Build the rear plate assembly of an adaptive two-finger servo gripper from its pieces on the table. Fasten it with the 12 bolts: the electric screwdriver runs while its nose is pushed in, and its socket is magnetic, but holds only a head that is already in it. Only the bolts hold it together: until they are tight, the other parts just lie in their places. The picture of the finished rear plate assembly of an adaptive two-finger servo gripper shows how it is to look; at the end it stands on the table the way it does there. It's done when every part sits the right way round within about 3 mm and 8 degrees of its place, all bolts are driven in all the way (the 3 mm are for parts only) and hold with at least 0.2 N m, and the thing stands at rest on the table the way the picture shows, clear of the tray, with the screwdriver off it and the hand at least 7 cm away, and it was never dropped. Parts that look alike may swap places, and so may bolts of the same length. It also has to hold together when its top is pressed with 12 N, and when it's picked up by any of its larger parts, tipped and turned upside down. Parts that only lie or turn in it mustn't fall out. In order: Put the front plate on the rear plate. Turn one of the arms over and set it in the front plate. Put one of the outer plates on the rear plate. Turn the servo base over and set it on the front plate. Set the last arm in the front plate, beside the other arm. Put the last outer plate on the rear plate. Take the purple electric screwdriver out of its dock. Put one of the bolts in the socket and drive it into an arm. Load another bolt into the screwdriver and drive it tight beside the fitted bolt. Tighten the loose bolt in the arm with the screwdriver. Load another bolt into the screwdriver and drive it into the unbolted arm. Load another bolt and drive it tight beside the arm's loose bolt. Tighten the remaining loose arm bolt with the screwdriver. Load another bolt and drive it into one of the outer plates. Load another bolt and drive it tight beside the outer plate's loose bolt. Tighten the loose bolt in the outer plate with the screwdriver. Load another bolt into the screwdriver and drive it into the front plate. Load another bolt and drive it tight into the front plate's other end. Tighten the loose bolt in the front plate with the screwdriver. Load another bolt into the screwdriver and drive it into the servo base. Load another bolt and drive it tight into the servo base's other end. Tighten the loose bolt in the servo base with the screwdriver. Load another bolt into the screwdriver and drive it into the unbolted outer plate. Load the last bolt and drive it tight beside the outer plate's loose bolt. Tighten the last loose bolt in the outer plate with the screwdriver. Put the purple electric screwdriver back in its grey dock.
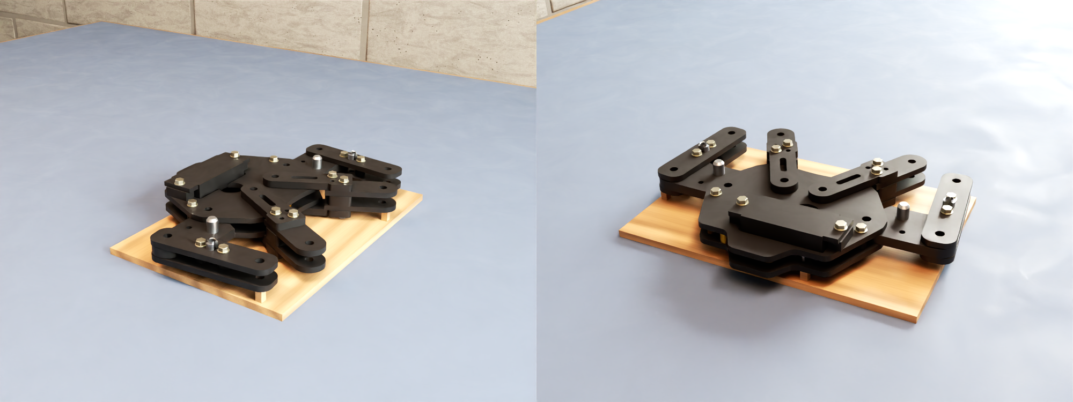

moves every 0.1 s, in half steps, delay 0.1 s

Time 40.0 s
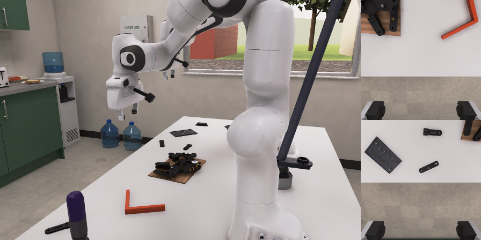C515 R483546625500600500466500406080e598471594 L449566504500600500467500406080e536472433

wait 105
R506504503500496500500 L496504493500506500500
R520514512500488500500 L488512482500516500500
R538526525500480500500 L478522467500530500494
R553536535500470500500 L469534455500544500500
R566542542500462500500 L463542443500554500489
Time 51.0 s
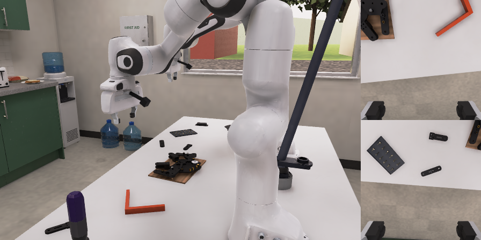C515 R489550629500600500477500403080e600471594 L446569499500600500451500413076e535473433

R575548546500458500500 L457546432500560500500
R579552551500456500500 L454546427500564500495
R583556553500454500500 L455546424500566500500
R584556555500454500500 L458546425500566500495
R583554558500454500500 L457546428501566502500
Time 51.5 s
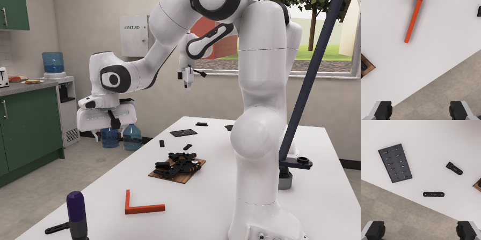C515 R510564642500600500520500402080e610470593 L434582481501600500410500455059e528474433

R579552560500454500500 L457550428501566502495
R578554558500454500500 L456550426501566502500
R576554557500454500500 L456548426500566500495
R577556559502456499500 L456548426498566501500
R579556560502456499500 L456548426499566503495
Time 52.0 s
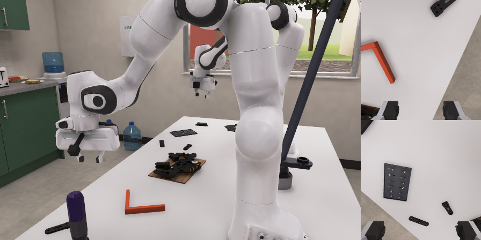C515 R531578658500600499560499420080e615471595 L422595461500600500402500518049e518478433

R578554558500454500500 L457550428501566502500
R580552557500454500500 L457550428500566500495
R583552553502454499500 L459554427500566500500
R586554551502456499500 L462554432501558502500
R587554549500456500500 L469554442501546502500
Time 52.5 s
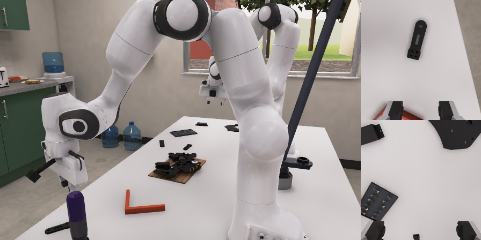C515 R553593673500600500589500454080e614471601 L410609442500600500431500573039e504485429

R589556548500456500500 L478548462500534500497
R586554547502456499500 L486540478500520500500
R581550541502460499500 L493530490
R568540534502466499500 L496522497499502503500
R551532527502474499500 L498516501
